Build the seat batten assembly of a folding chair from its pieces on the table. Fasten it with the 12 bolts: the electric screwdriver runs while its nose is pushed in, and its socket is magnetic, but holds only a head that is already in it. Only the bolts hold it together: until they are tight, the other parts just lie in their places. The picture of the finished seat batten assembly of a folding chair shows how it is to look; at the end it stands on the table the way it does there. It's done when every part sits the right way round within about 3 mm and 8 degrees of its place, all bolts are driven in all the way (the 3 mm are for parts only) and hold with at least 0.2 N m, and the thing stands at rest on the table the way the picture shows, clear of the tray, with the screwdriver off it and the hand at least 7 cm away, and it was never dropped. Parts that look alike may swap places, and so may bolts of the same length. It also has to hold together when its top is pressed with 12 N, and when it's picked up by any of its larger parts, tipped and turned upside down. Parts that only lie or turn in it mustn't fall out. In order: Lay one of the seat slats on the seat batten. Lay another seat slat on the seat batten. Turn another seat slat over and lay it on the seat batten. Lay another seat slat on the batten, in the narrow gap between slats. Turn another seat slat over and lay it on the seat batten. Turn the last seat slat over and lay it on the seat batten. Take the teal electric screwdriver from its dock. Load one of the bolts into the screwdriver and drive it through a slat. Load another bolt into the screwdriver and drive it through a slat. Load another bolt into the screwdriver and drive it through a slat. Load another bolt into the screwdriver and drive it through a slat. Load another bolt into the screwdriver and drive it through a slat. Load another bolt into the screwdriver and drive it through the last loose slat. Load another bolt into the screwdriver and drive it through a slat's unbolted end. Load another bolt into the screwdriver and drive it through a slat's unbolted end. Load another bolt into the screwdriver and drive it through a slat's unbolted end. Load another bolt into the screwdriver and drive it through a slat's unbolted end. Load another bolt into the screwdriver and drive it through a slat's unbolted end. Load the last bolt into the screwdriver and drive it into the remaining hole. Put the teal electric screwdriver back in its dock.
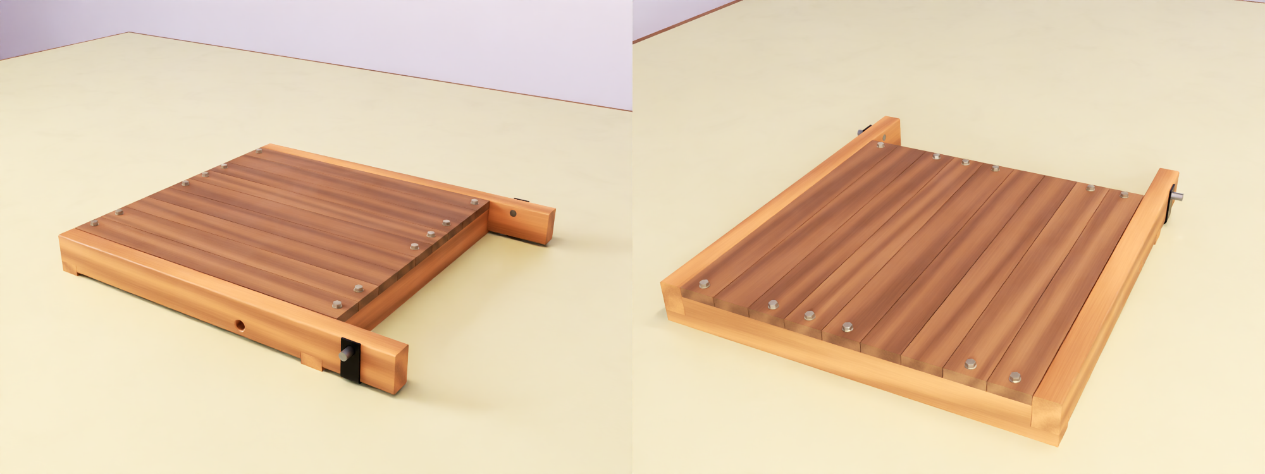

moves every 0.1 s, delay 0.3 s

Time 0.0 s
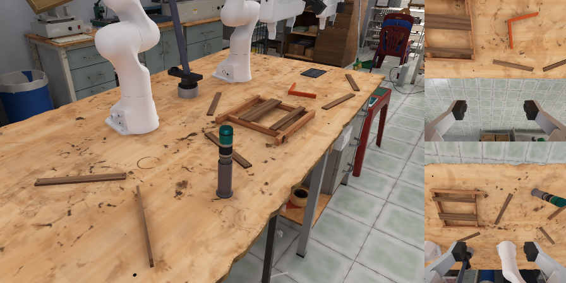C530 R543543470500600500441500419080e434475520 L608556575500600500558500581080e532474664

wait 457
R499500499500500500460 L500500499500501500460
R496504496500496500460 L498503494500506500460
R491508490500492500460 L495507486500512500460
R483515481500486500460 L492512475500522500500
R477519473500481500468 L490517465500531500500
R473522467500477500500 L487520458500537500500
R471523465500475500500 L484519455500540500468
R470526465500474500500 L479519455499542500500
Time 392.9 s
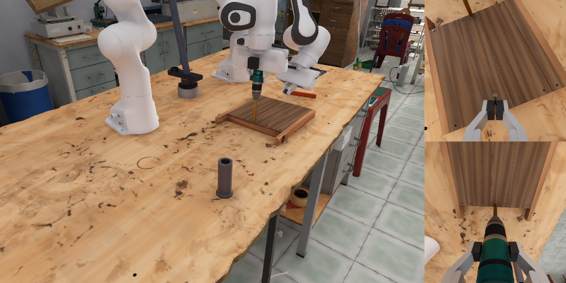C530 R536592518500600500581500442036e438475524 L571619555449577463447506585002e554486632

L487511468499491505500
R499505500 L494521484
L499523496499498501500
L500518500
L500511500
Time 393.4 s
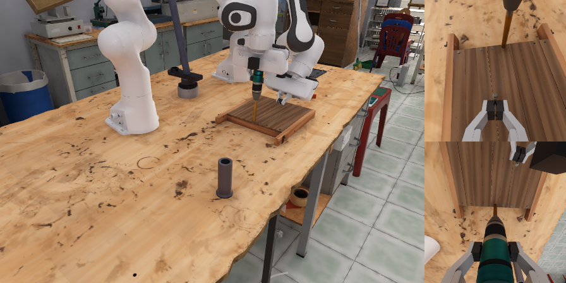C530 R536592518499600500581500442036e439475524 L561621534449572452431499573002e554493622

L500508500
R499504499 L500506500
L499505500
L499503499
L500503499
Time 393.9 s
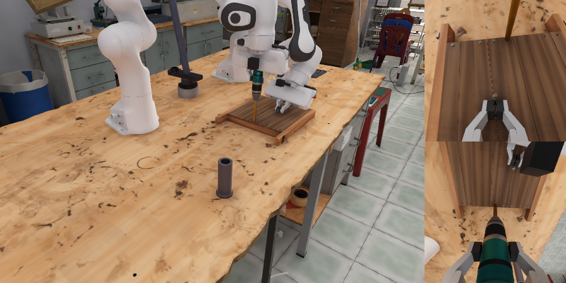C530 R536592518499600500581500442036e439475524 L561628534449571451430499572002e557498617

L500503500
hold
L499504501
hold
hold
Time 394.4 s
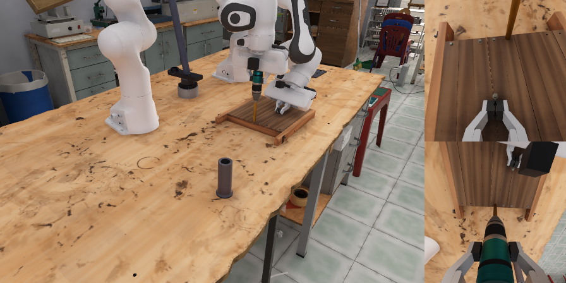C530 R536592518500600500581500442036e439475524 L561629533449571451430500572002e558499617

hold
hold
hold
hold
hold
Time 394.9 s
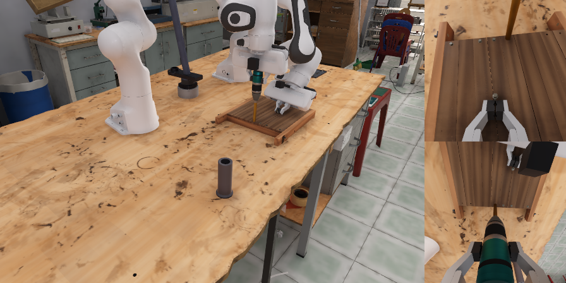C530 R536593518500600500581500442036e439475524 L561630533449571451430500572002e558499617

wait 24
R499501500
R500495500
R499488499
R499481499
R502469501 L499499500
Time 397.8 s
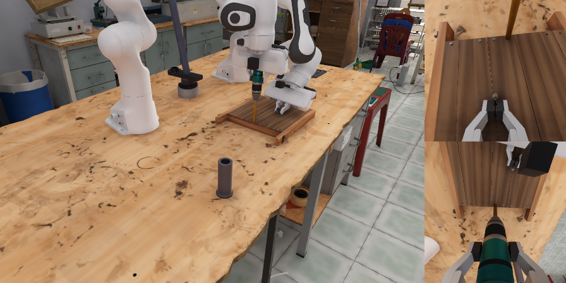C530 R536592518500600500581500442036e439475524 L561630533449571451430500572002e558499617

R506460504 L499491500
R514459511 L502480500499500501500
R525467521 L509469501498501502500
R535477529 L522470504496501505500
R541485531 L538478507492502509500
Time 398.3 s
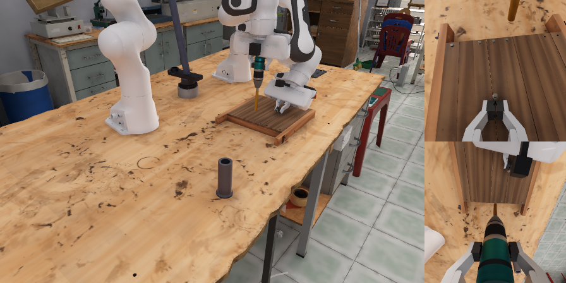C530 R537578518500600500581500441036e431474527 L561627533449571451430499572002e557498617

R543488531 L548487513489502513500
R544488532 L550490519487502516500
R544487533 L544491526486502517500
R543489532 L538492534484503518500
R540490530 L527493538484503519500
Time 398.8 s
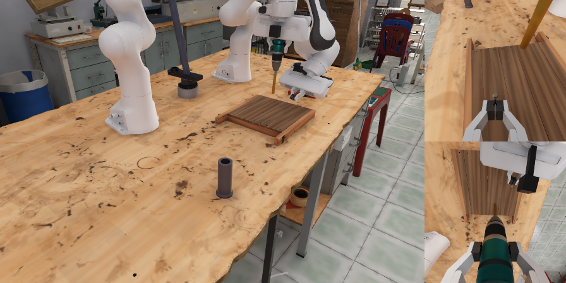C530 R556568533499600499581500441036e442476525 L576615537439556445432499574002e562494625

R538489530 L516494539484503519500
R534489526 L502493530487502516500
R529492522 L493490516491501511500
R522495515 L487489503495502506500
R515497510 L489491497e495497497
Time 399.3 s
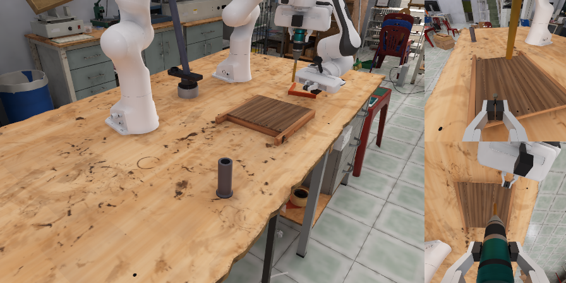C530 R578563550499600500581500441036e462483523 L590611554425520437436500577002e579501632

R508498506 L493495496499500501500
R503498503
L500500500
L500500500
hold
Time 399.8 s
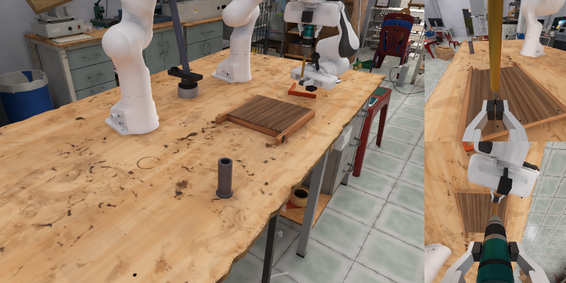C530 R586561556500600500581500441036e472489524 L586607555423510437437500578002e580501633

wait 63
L500499500
L499496499
L499494498
L499492499
L500493500
L501495500
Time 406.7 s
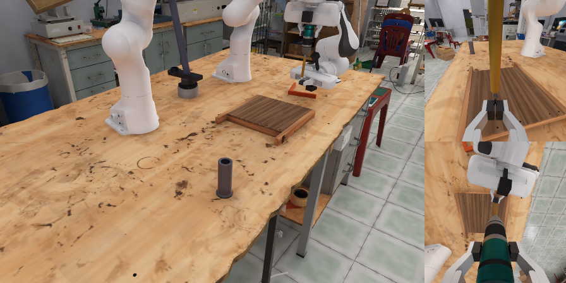C530 R586561556500600500581500441036e472489524 L585606555423509437437500577002e580501633

L501497500
L502498499
hold
L501498500
L500498502
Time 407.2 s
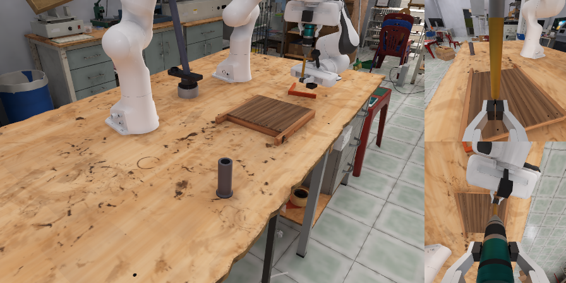C530 R586560556500600500581500441036e472489524 L586604555423510437437499578002e579499634

L499498503
L497499502
L496499500500500500490
R501498500 L497500498
R500499500 L501500500
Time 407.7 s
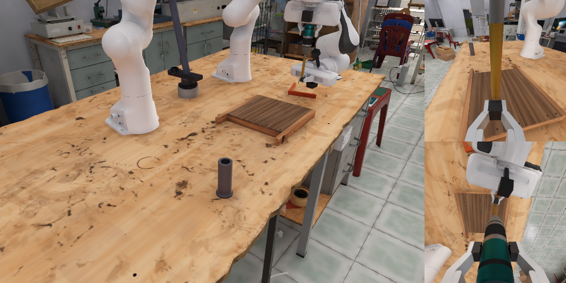C530 R586561556500600500581500441036e472489524 L586603556423509437437500577000e579499634

hold
hold
hold
hold
hold
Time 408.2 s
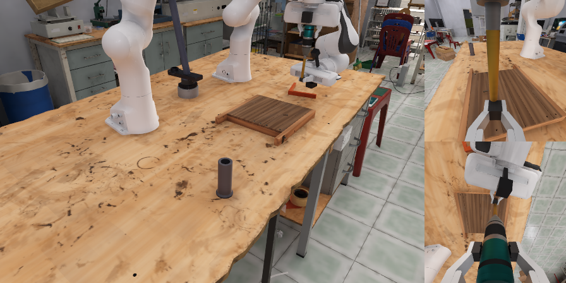C530 R586561556500600500581500441036e472489524 L585603556423509437437499577000e578499635

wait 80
R498499497 L502500502
R494500490 L508499506
R488500481 L517498512501500499500
R480499472 L525498518503500496500
R474497465 L524498517506500492514
R468498458 L510500506511500487510
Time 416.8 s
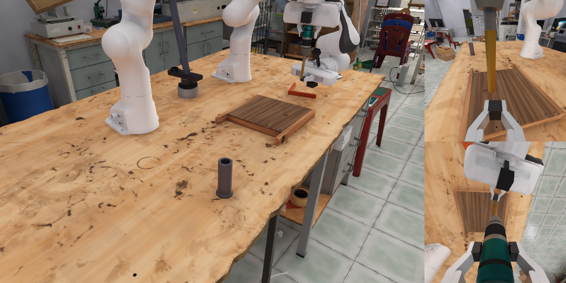C530 R585561553500600500581500441036e471488524 L587603557423510437437499577000e579499635

R465499454 L496503494514501482500
R465498452 L490504488515502479500
R467497452 L491505488515504478500
R469498453 L490505489513509478500
R469498454 L490505490510514479500
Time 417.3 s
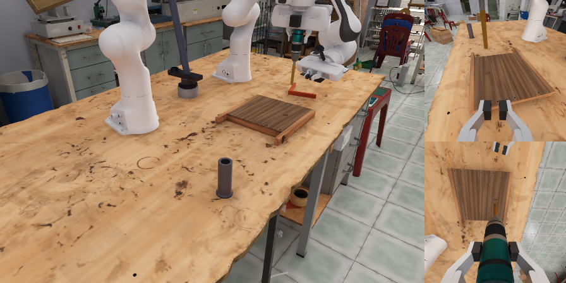C530 R569561533500600500581500442036e455480522 L593604561427536441437500578010e573493638

R469499457 L491504491508518479500
R472498460 L491504492506522480500
R476499467 L492504493504525482500
R482498475 L494504493504526483500
R488498484 L494503493503527483500
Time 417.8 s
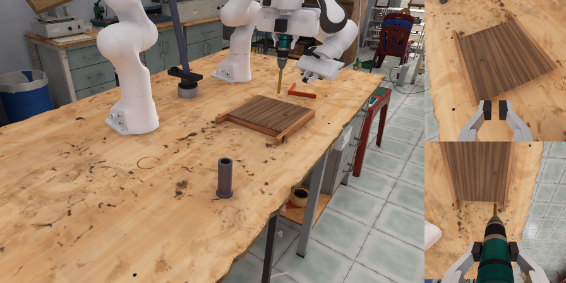C530 R553561509500600500581500442036e440475523 L589606556437570466457505590010e562488636

R493499491 L493502493502528483500
R497499496 L494502494501529484500
L495502493499530485500
L495504493497532486500
L494504493495533486500
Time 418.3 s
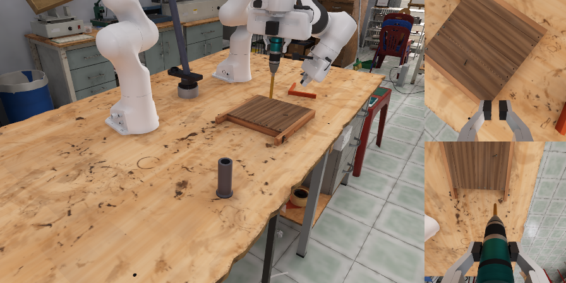C530 R546561499500600500581500441036e434475524 L586607553453588497506506600010e557488631

L494504494493535487500
L493503493492536489500
L492503492492537490500
L492502490491538491500
L492502491491539493500
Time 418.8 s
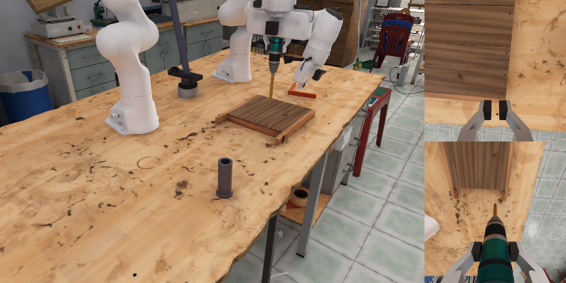C530 R546561499500600500581500441036e434475524 L584609549479597510563505577010e553488629

L491503492492540495500
L492503492494540496500
L492502491496541497500
L491501490497542498500
L490501489498543500500
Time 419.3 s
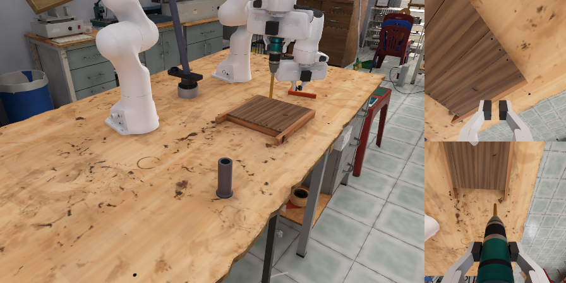C530 R546561499500600500581500441036e434475524 L580610544497600503599503515010e550486630

L491502490499543500500
L491503491500543500500
L491503492500543500500
L491502491500543501500
L492501491500542501500
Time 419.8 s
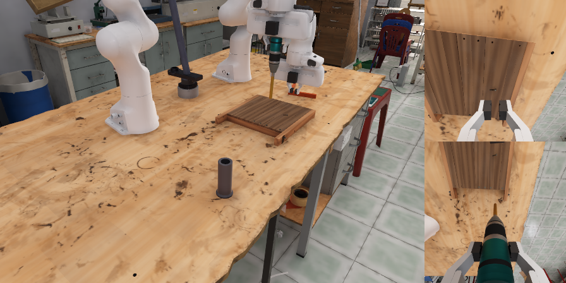C530 R546561499500600500581500441036e434475524 L575611539500600500580500440010e552488629

L491503492500542500500
L491502492499543500500
L490503491499542500500
L491506492500540500500
L492512494500533500500
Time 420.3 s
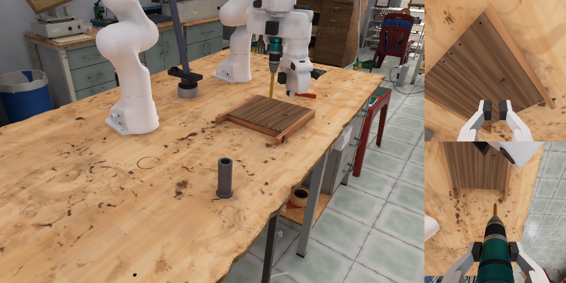C530 R546561499500600500581500441036e434475524 L570613534500600501514501401010e556490627

L497520498500520501500e507511489
L499524501500508501500
L500521502
L500513501
hold
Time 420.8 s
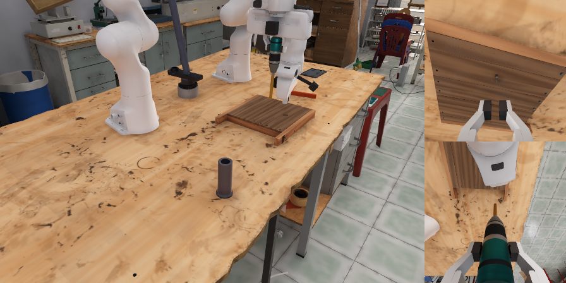C530 R546561499500600500581500441036e434475524 L567619532499600501458500409010e560494624

hold
hold
hold
hold
hold
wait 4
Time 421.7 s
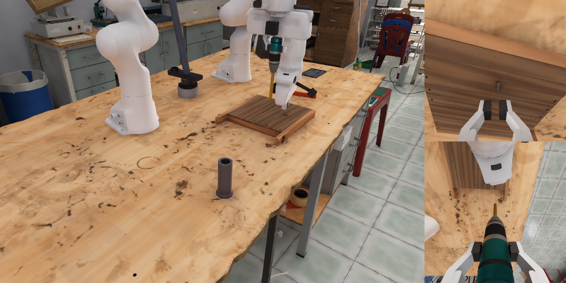C530 R546561499500600500581500441036e434475524 L567623532499600500458500409010e561497621

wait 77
L500502500
L499507499
L498512498500499500500
L497514497
L498512498
L499509499
L501506499
hold
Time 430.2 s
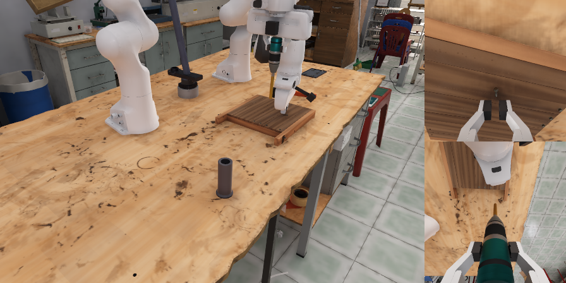C530 R546561499500600500581500441036e434475524 L566628531499600501459500409010e562499618

hold
hold
L500500500500499500500
hold
hold
hold
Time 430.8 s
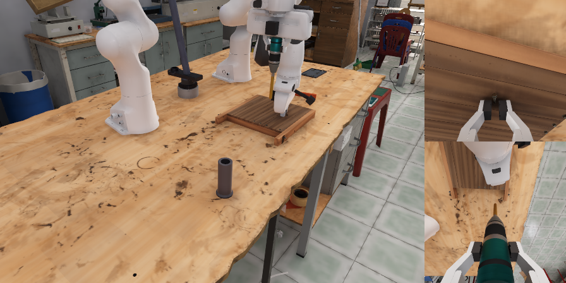C530 R546561499500600500581500441036e434475524 L566631531499600500459500409010e562501617

hold
L500501501
hold
L500501501
L500501500
hold
L499501499
hold
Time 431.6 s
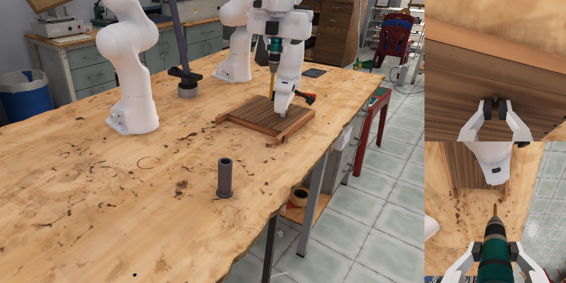C530 R546561499500600500581500441036e434475524 L566631531499600500460500408010e563501617

L500501500
hold
L500502500
hold
L500503501
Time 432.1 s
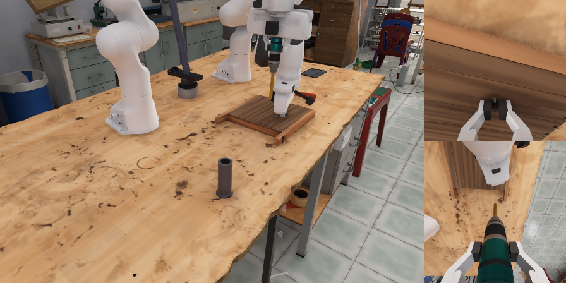C530 R546561499500600500581500441036e434475524 L566631531499600501460500408010e563501616

L500504501
hold
L500500500500500500500
hold
hold
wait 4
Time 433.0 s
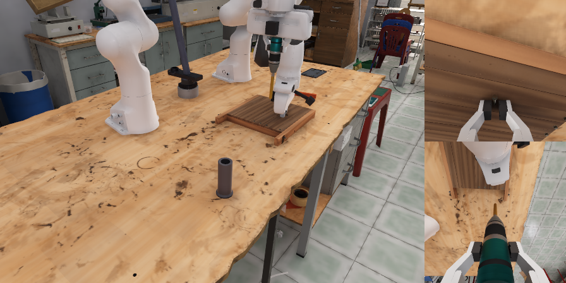C530 R546561499500600500581500441036e434475524 L566631531500600500460500408010e562501616

hold
L500499501
hold
L500499500
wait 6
L500500500500500500497
hold
hold
L500500500500500500497
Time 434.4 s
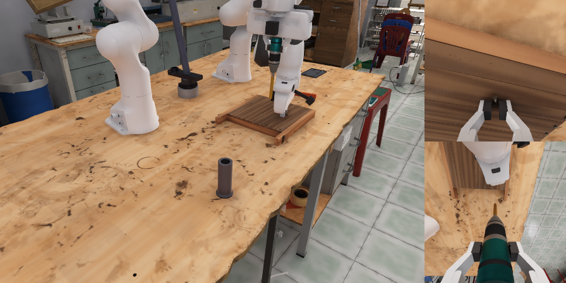C530 R546561499500600500581500441036e434475524 L566631531499600500460500408010e562501617

hold
hold
hold
hold
L500500500500500500504
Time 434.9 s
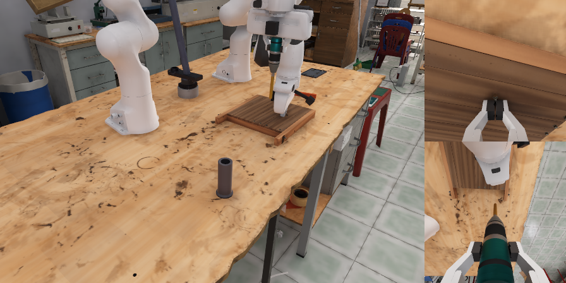C530 R546561499500600500581500441036e434475524 L566631531499600500460500408002e562501617

hold
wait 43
L500494500
L500485501
L501473505500494500500
L502466511501486500500
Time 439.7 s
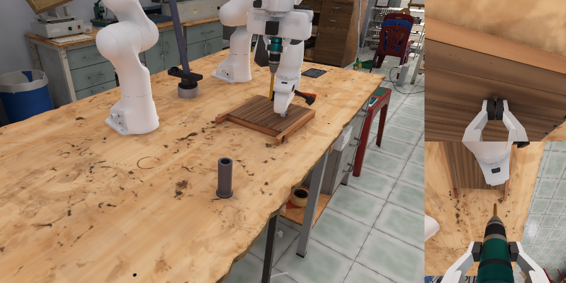C530 R546561499500600500581500441036e434475524 L566631531499600500460500408002e562501616

L502472520500474500500
L503487529500463500500
L506498535501456501500
L506498534501455501500
L506497532501456500500
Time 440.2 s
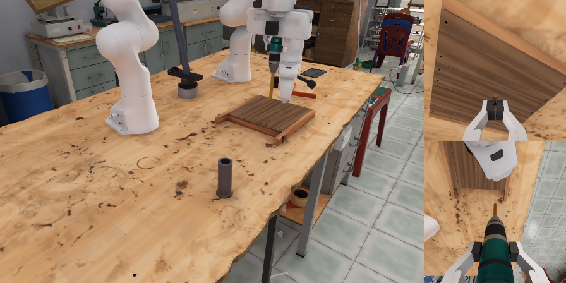C530 R546561499500600500581500441036e434475524 L566618537500600499486499401002e558492625

L505497531501457500500
L505498530501456500500
L504497529500456500500
L503498526501456500500
L504498523501456500500
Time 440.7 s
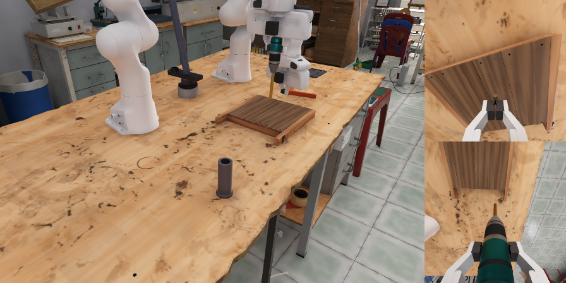C530 R546561499500600500581500441036e434475524 L570617554499600500563500423002e551485633

L504499520502456500500
L505499518502457501500
L505499516503457502500
L505499515504457503500
R503499505 L504499514506458505500
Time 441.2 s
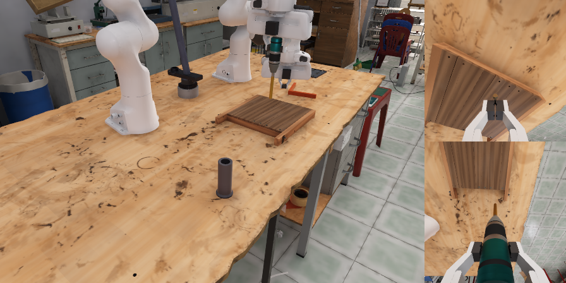C530 R546561499500600500581500441036e434475524 L572616567500600501600500494002e545481640

R508499511 L504499512507459507500
R515498520 L503499510507460508500
R520496528 L503499508507461509500
R524498536 L503499506507462510500
R527500540 L503498504506463512500
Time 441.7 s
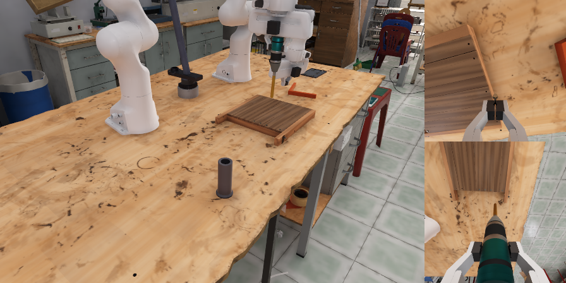C530 R548561502499600500581500441036e435475524 L574615574489599506575505566002e545480643

R528502541 L504498503504464513500
R528501542 L505499501502466514500
R528499541 L505500500499468514500
R528498541 L505500498497469515500
R530497540 L505499497496470515500
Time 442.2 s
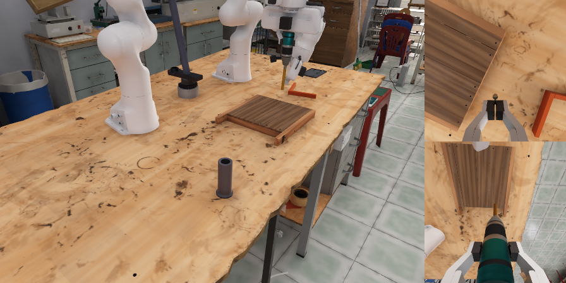C530 R561560521499600499581500441036e444476523 L575615577466594500514505599002e547480643

R532498541 L505499496495472516500
R531498539 L505498496494472515500
R527499535 L506498495493472515500
R522498529 L507497493492474516500
R517499523 L509498492491476517500
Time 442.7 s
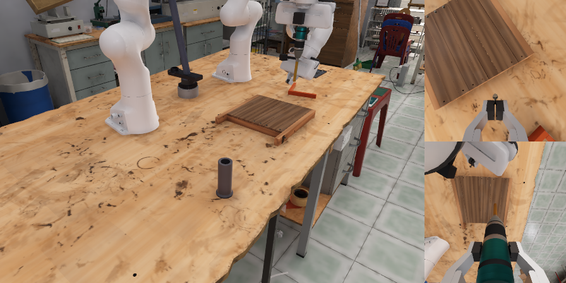C530 R577560543499600499581500441036e460482522 L578614575449581470458507591002e551481643

R512500516 L510498489488481518500
R508501511 L510498487485485518500
R505500505 L512497486482491518500
L514496485480495517500
L515497484480498516500
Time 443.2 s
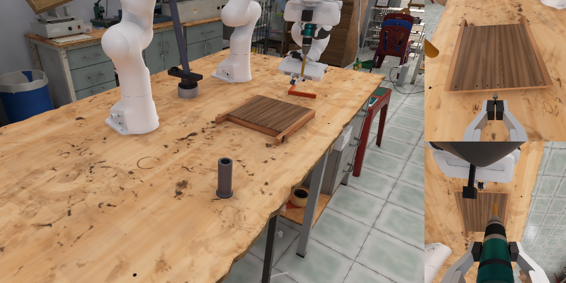C530 R586560555499600499581500441036e471488523 L582613571448558437423502564002e557483643

L513498483480499515500
L506495482484500512500
L497491481489500508500
L493489483
L493491488498500501500
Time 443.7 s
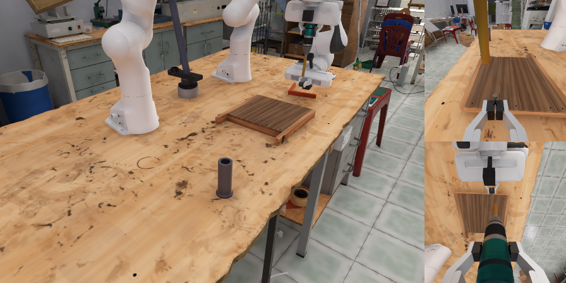C530 R587560556500600500581500441036e473489524 L588611562443518420419499558002e575494638

L496495494
L498498498
hold
hold
hold
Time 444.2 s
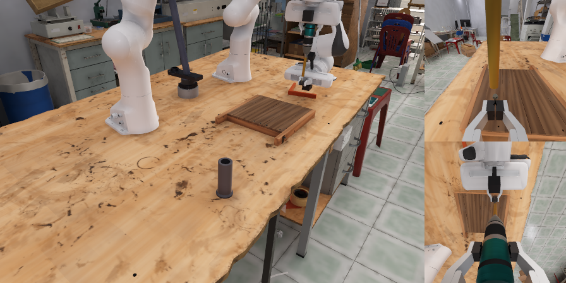C530 R587560556500600500581500441036e473489524 L586607556442509419419500558002e577496637

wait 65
L500498499
L500495498
L500492499
L500490500
L500492500
L500494500
L501497499
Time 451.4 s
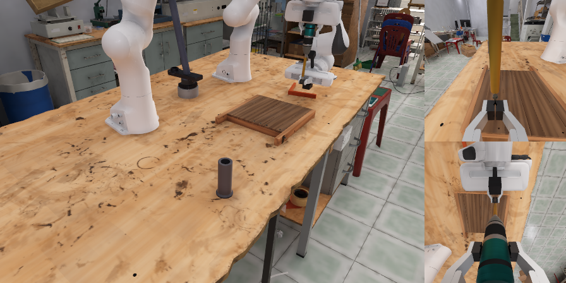C530 R587560556500600500581500441036e473489524 L586605555442509419419499558002e576495637

L502498498
L502499499
L500499502
L499498503
L498497502
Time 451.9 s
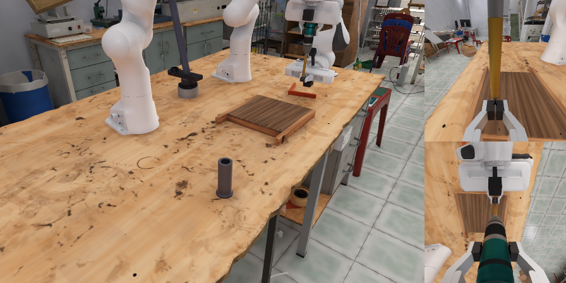C530 R587559556500600499581500441036e472489524 L586603555442509419419500558002e575494638

L498497500
L498498498
L499498497
L500499497
L501499498
